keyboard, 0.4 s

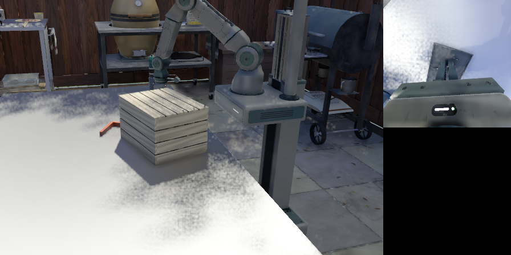R -149 646 1910, -1 100 0, -16 0 -99, 6. Base. Camera 662, 1 37 93, 100 -2 0

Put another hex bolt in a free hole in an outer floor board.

> d6 r41 s28 k2 e5 l8 x6
